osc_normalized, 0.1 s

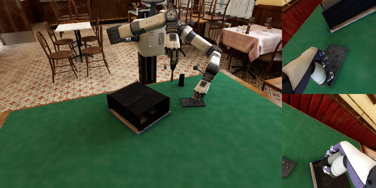R 603 -86 1091, -5 1 -100, 94 -33 -5, 26, tips 15 22 124, 23 62 126, 7 64 126, -10 43 56, -22 42 51. L 579 107 779, -13 -9 -99, -57 82 0, 1, tips 17 -36 107, 18 -59 108, 7 -43 74, -10 -40 66, -21 -39 59. Base. Camera 1361 -492 1441, -80 22 -55, 29 96 -4

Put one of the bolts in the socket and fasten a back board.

[0.000, 0.000, 0.000, 0.000, 0.000, 0.000, 0.77, 0.000, 0.000, 0.000, 0.000, 0.000, 0.000, 0.000, 0.000, 0.000, 0.000, 0.000, 0.000, 0.000, 0.000, 0.000, -0.006, -0.007, -0.012, 0.000, 0.000, -0.010, 0.98, 0.000, 0.000, 0.000, 0.000, 0.000, 0.000, 0.000, 0.000, 0.000, 0.000, 0.000, 0.000, 0.000, 0.000, 0.000, 0.000, 0.000, 0.000]
